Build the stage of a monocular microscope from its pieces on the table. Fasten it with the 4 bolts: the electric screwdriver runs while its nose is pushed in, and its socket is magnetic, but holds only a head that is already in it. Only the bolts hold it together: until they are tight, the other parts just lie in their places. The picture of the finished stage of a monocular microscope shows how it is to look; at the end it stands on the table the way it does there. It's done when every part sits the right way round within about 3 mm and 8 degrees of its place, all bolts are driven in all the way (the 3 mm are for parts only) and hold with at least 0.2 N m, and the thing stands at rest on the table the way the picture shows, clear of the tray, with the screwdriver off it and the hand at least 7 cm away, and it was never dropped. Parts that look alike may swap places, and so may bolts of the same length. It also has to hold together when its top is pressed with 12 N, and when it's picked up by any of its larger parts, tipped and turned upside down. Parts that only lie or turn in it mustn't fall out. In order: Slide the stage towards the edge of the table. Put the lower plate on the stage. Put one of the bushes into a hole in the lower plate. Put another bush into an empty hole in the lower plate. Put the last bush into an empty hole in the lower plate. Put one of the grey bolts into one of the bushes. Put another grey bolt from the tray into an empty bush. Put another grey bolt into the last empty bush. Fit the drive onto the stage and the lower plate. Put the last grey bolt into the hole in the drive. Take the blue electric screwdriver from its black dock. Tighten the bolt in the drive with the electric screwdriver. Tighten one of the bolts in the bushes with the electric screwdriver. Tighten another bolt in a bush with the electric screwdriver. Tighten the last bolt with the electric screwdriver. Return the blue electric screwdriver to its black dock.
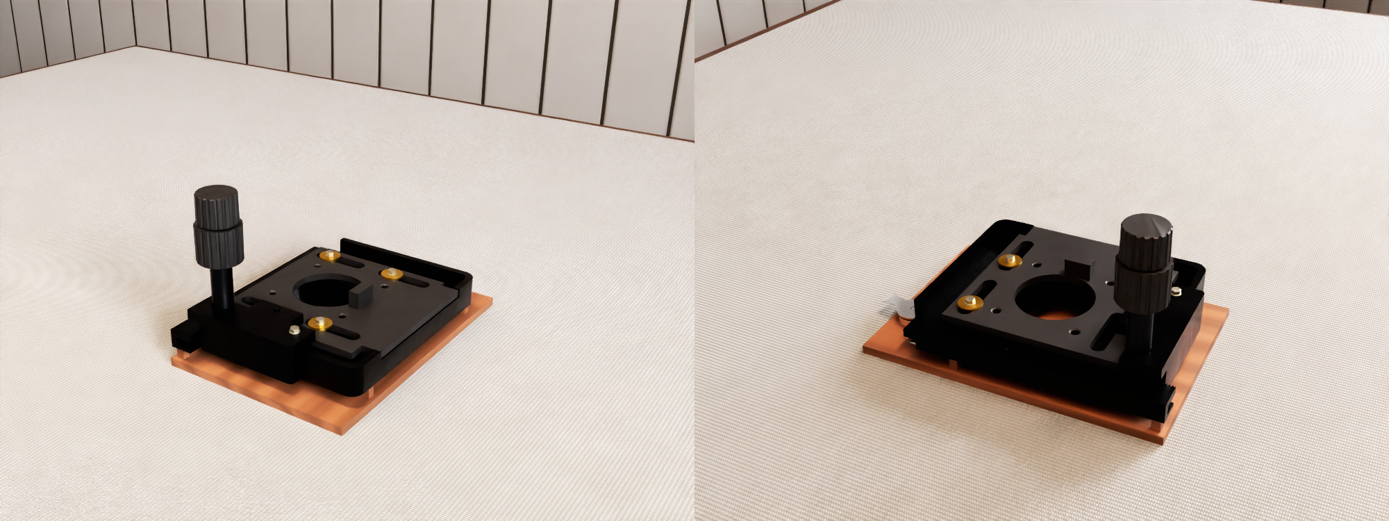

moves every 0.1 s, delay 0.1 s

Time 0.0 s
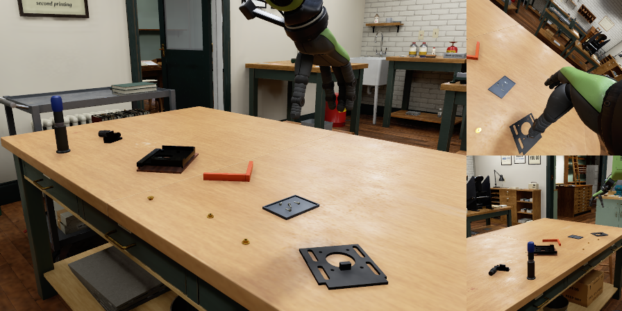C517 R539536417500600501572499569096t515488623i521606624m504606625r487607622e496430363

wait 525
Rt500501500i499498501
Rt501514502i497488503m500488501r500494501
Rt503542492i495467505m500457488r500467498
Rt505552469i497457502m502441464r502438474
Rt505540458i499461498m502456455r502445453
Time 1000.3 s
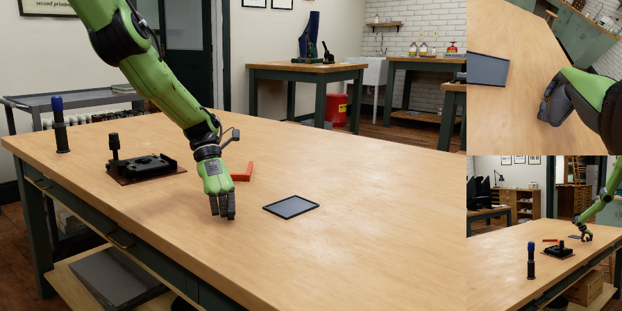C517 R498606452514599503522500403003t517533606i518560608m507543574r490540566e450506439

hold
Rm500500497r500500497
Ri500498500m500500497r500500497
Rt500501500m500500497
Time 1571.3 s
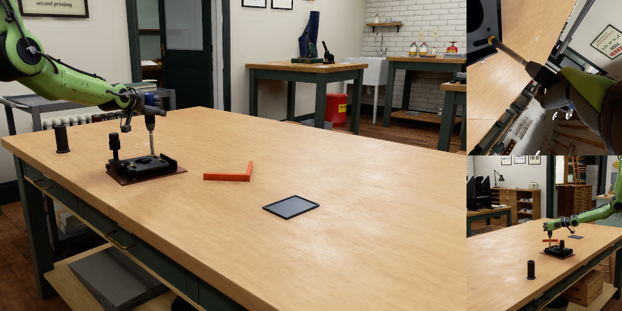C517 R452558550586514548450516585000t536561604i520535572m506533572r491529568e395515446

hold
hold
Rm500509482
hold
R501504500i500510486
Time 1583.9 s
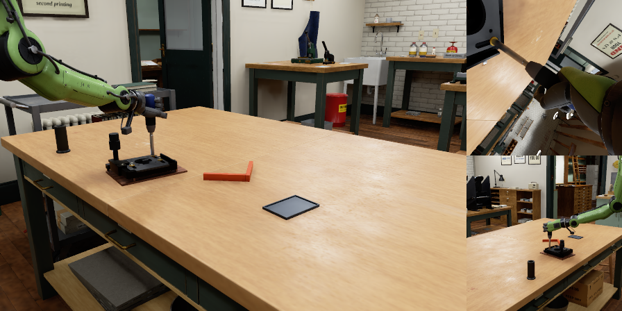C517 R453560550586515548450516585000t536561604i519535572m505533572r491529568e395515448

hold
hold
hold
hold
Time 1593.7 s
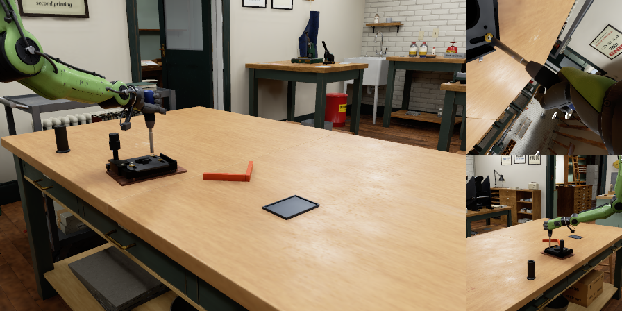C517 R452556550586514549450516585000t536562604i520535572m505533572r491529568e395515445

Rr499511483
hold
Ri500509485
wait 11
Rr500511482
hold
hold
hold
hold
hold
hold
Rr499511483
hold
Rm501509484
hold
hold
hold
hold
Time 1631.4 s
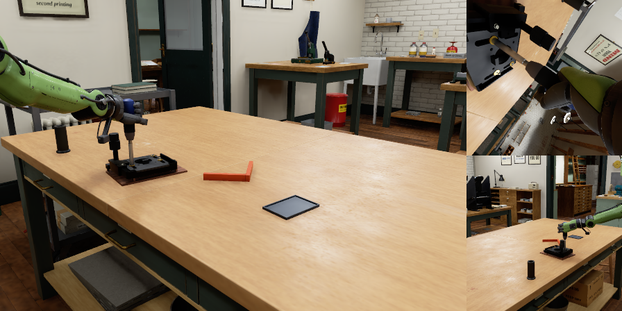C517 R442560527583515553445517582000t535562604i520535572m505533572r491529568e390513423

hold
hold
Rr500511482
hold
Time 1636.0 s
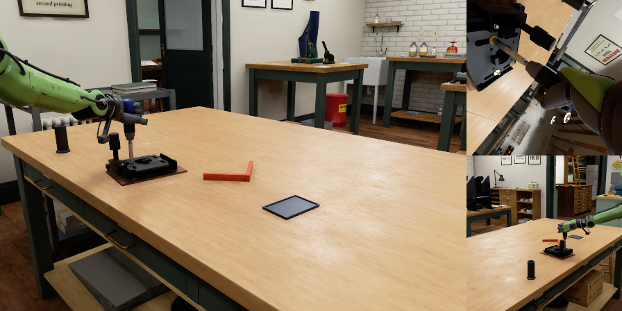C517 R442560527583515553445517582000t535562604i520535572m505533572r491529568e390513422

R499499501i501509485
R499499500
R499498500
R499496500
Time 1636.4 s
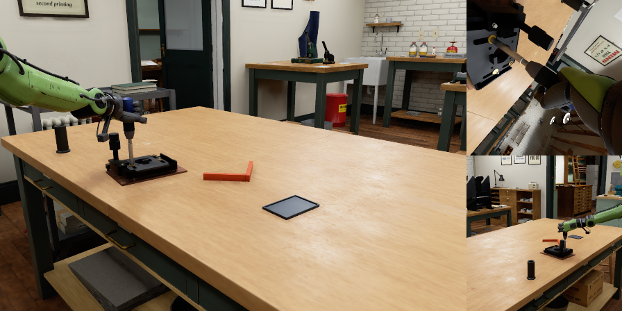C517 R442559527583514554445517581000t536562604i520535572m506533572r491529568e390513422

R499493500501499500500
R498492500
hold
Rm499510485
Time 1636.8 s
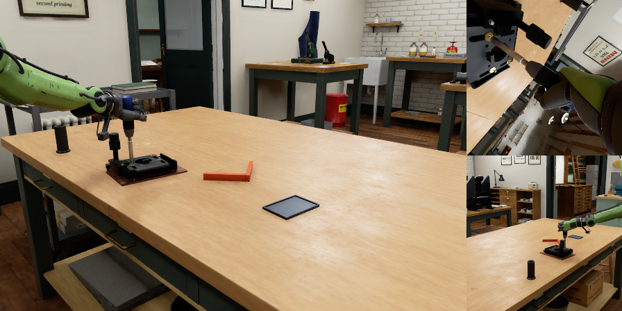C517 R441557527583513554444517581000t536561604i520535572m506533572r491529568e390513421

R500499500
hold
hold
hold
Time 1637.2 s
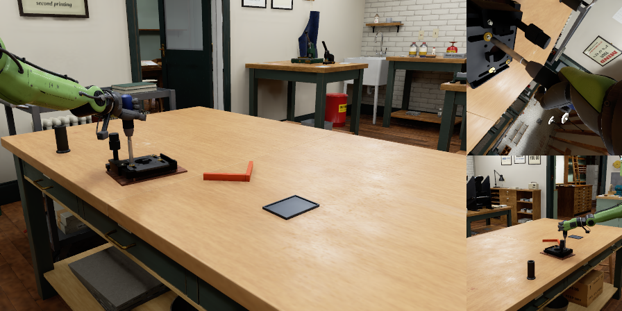C517 R441557528583513554444517581000t536561604i520535572m505533572r491529568e390513421

Ri500509486
hold
Rm500509484
hold
hold
hold
hold
Rm501509484
hold
hold
hold
hold
hold
Rm500509484
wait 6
Ri499509485
hold
hold
hold
hold
Rm499509484
hold
Ri500509485r498511483
hold
hold
Rm500509484
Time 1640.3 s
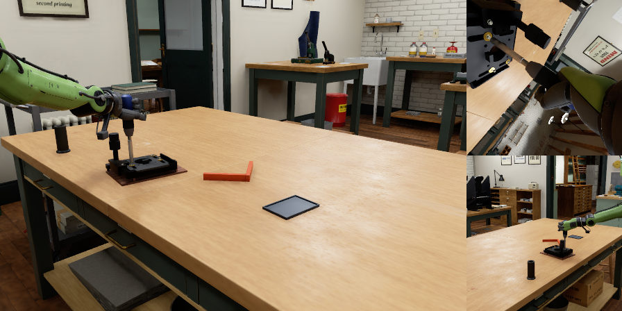C517 R441557528583513554444517581000t535562604i519535572m505533572r491529568e390513421

Rr499511483
hold
hold
Rm501509485r500511484
hold
Ri501509485
hold
Rr499511483
hold
hold
hold
hold
hold
Ri500509485
hold
Rm500509485
hold
hold
hold
hold
hold
Rm499510485
hold
hold
hold
hold
hold
hold
Rm500509485
hold
hold
hold
hold
hold
hold
Rm501509485
hold
hold
hold
hold
hold
hold
hold
Rm500509485
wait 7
Rm499509485
Ri499509485
hold
hold
hold
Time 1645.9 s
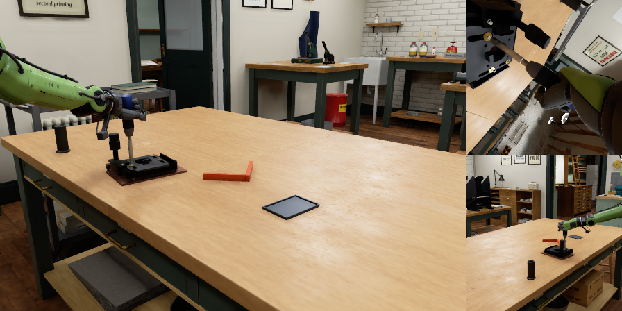C517 R441557528583513554444517581000t535562604i519535572m505533572r491529568e390513421

Ri500509485
Rm500509485
R500496499
R501491501
R503486507
R506482515500501501500m501509485
R514482523501502501500
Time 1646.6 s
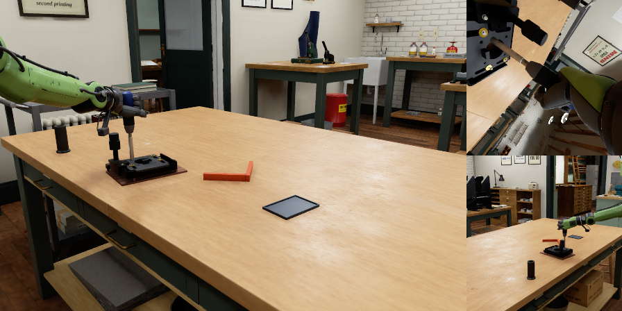C517 R442553530583513554444517581000t535562604i519535572m505533572r491529568e391513422

R523485526501502500500
R533497519500503500500
R537508509499503500500
R528511504499503501500
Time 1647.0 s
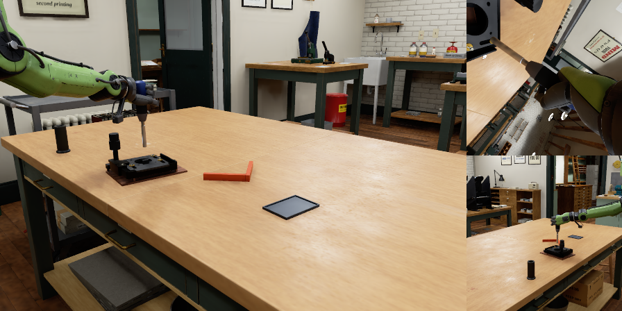C517 R454550539585513551447516583000t535562604i519535572m506533572r491529568e399513432

R515509503i501509485
R504506503500501501500
R500504501
hold
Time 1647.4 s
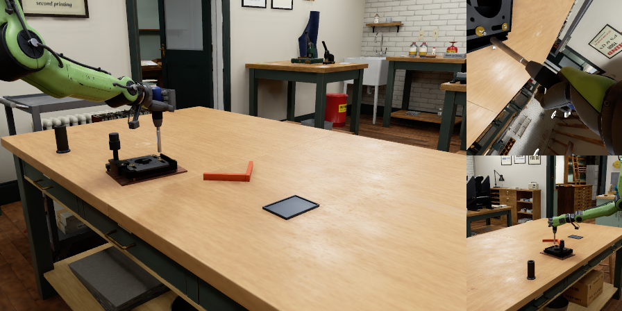C517 R460553540586513549449516585000t536562604i520535572m506533572r491529568e401513436

hold
R499499499i500509485
Rm500510485
hold
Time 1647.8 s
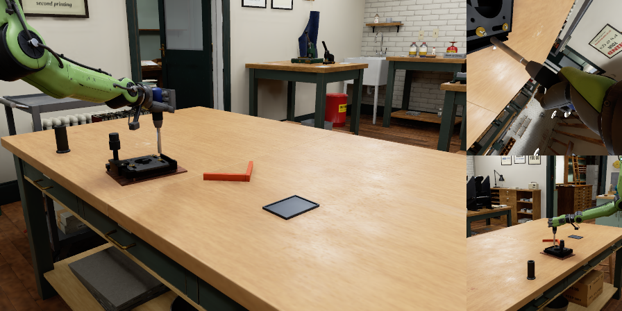C517 R460554540586513549449516585000t536562604i520535572m506533572r491529568e401513436

hold
hold
Rr499511482
Rm499509485
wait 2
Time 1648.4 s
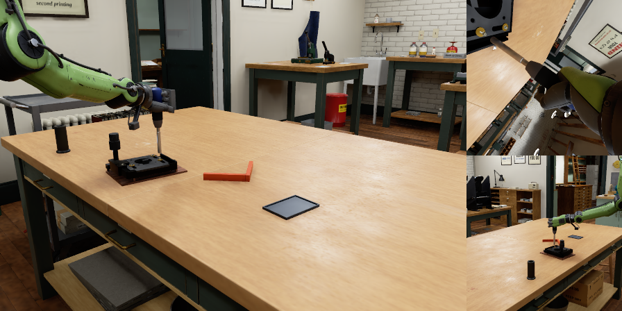C517 R460554540586513549449516585000t536562604i520535572m505533572r491529568e401513436

hold
hold
Rr499511483
hold
Rm500510485
hold
hold
hold
hold
hold
Rm501510485
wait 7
Rm500509485
hold
hold
hold
hold
hold
Rr500511483
hold
Rm499510485
hold
Rr499511483
hold
hold
hold
hold
Rm500510485
hold
hold
hold
hold
hold
hold
Rm501510485
hold
hold
hold
hold
hold
hold
Rm500509485
hold
hold
hold
hold
hold
Rm499510485r499511484
hold
hold
hold
hold
hold
hold
Rm500509485
hold
hold
hold
R499501499498500501500
R498504499498500500500
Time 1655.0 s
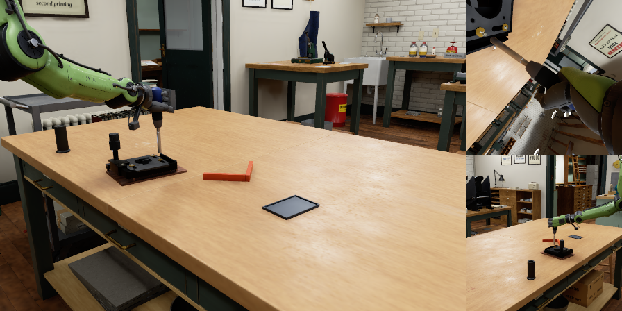C517 R460554540586514549450517585000t536562604i520535572m505533572r491529568e401513436

R498505499498500500500m501510485r499511483
R499505499i499509485
R499502500
hold
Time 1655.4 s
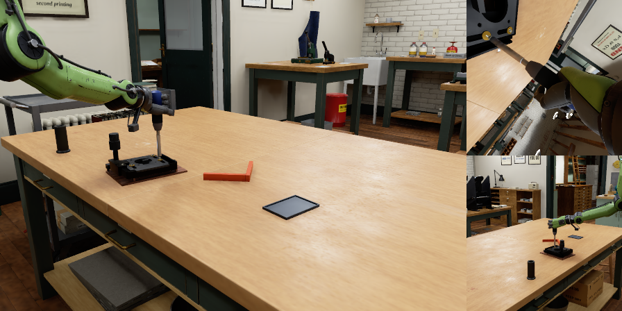C517 R460556540587514548450518585000t535562604i519535572m506533572r491529568e400513437

Ri500509485
hold
hold
hold
Rm500509485
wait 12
Ri501509485
Rm499509485
hold
hold
Ri500509485
hold
hold
Rm500510485
hold
hold
hold
hold
R499500499m501509485
hold
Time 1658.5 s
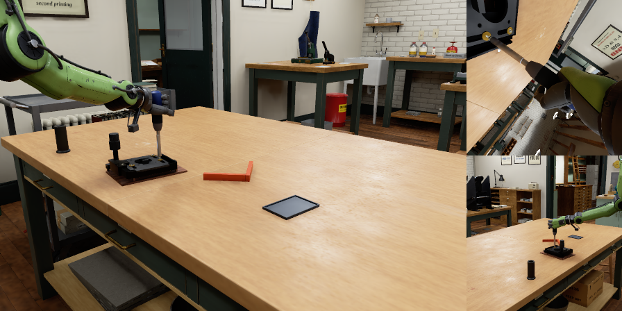C517 R460556540587514548450518585000t536562604i520535572m506533572r491529568e400513437

R499501499
R499501499
R499501499
R499501499
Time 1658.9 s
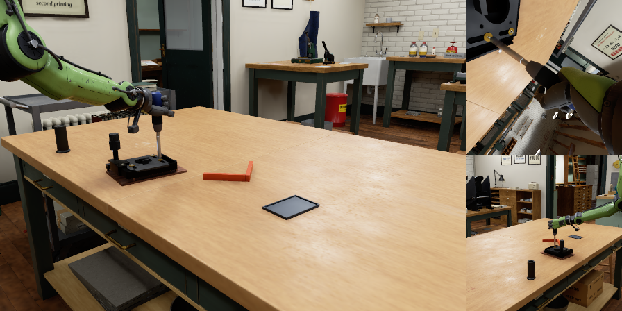C517 R460557540587514548450518585000t536562604i520535572m506533572r491529568e400513437

R499501499
hold
R500501499
Rm500510485
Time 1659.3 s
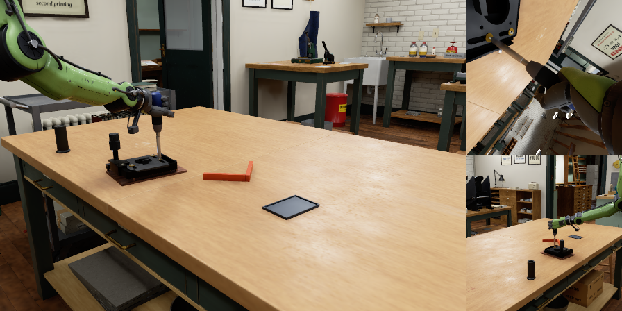C517 R460557540587514548450518585000t536562604i520535572m506533572r491529568e400513437

R500500498
R500500498
hold
R500501499
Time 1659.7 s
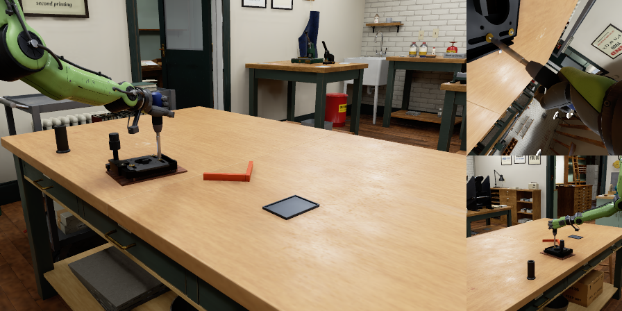C517 R460557540587514548450517585000t536562604i520535572m506533572r491529568e401513437

hold
hold
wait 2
Rm499509485
hold
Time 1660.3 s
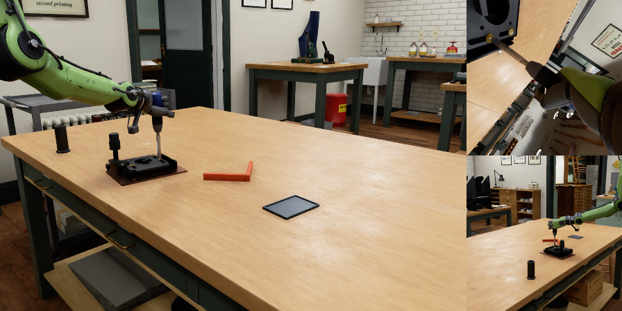C517 R460557540587515548450517585000t536562604i520535572m505533572r491529568e401513437

hold
hold
hold
hold
Rm500510485
hold
hold
hold
hold
Rm501509485
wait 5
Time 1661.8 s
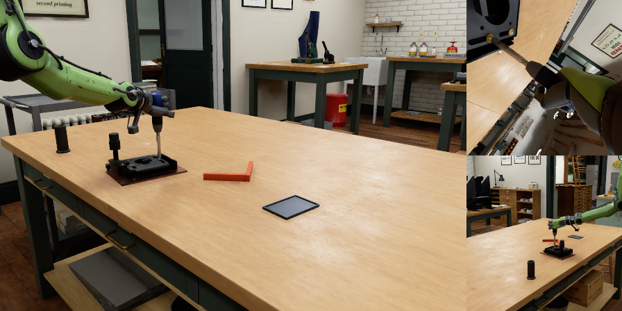C517 R460557539587515548450517585000t536562604i520535572m506533572r491529568e401513437

hold
hold
hold
hold
Rm500510485
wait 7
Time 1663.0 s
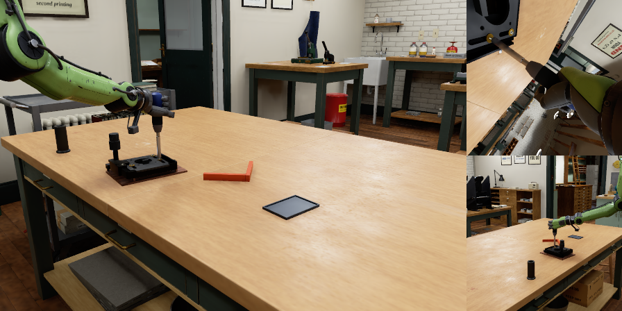C517 R460557540587515548450517585000t536562604i520535572m505533572r491529568e401513437

hold
hold
Rm499509485
hold
hold
R500500499
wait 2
Rm500510485
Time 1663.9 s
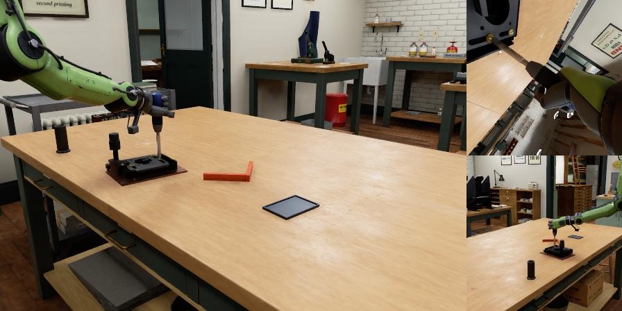C517 R460557539587515548450517585000t536562604i520535572m505533572r491529568e401513437

hold
hold
R500499499
hold
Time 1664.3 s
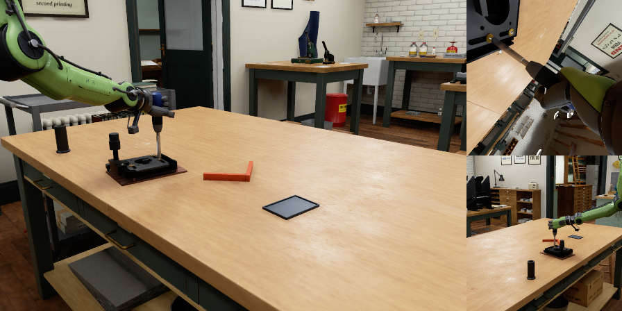C517 R460557539587515548450517585000t536562604i520535572m505533572r491529568e401513437

R500499498r500511483
Rm501509485
R500499499
hold
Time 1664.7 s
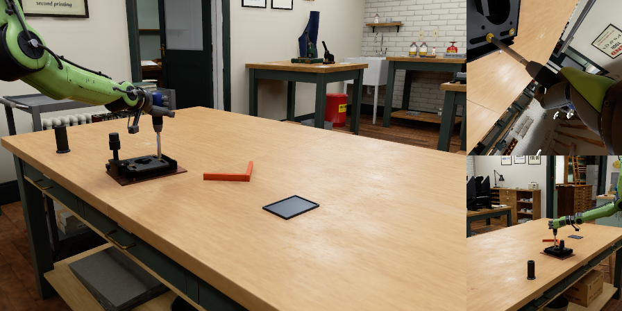C517 R460557539587515548450517585000t536562604i520535572m506533572r492529568e401513436

R499499500r499511483
hold
hold
hold
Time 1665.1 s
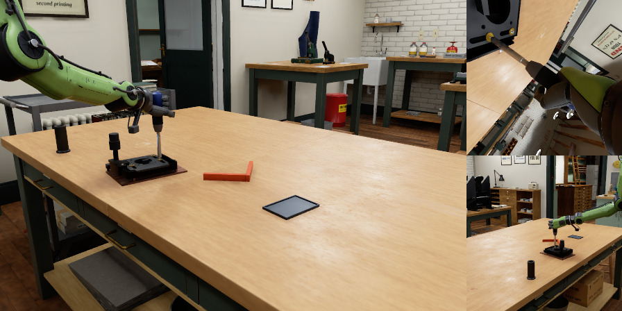C517 R460557539587514548450518585000t536562604i520535572m506533572r491529568e401513436

hold
Rm500510485
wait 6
Rm499509485
hold
Rr499511483
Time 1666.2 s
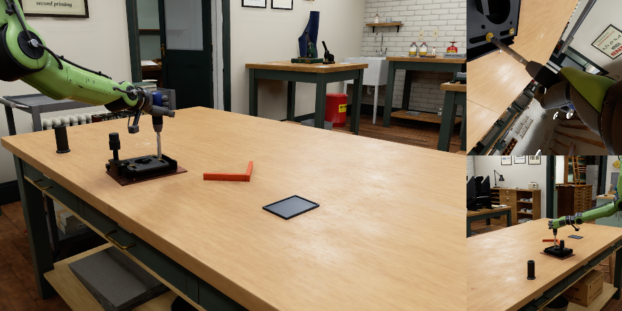C517 R460557539587514548450518585000t536562604i520535572m505533572r491529568e401513436

hold
hold
hold
hold
Ri500509484m500510485
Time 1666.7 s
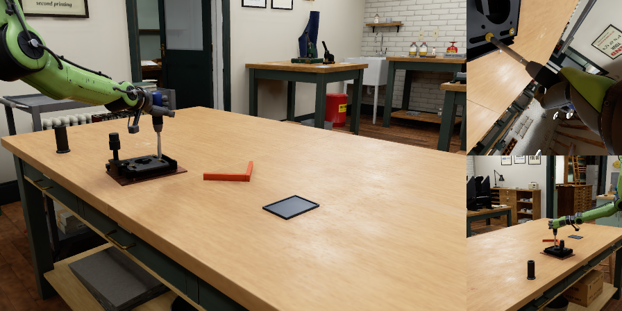C517 R460557539587514548450518585000t536562604i520535572m505533572r491529568e401513436

hold
hold
hold
hold
Rm501510485
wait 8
Rm500510485
hold
hold
Ri501509485
hold
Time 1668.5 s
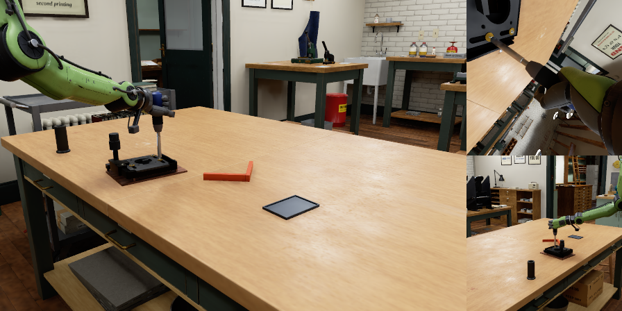C517 R460557539587514548450518585000t536562604i520535572m506533572r491529568e401513436

hold
Ri500509485
hold
R500500499
R501500499m499510485
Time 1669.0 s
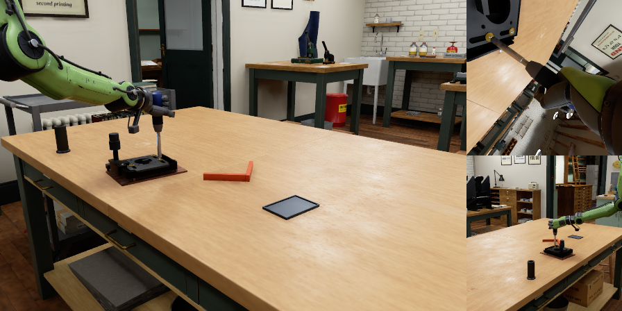C517 R460557539587514548450518585000t536562604i520535572m506533572r491529568e401513436

hold
hold
R500500500
hold
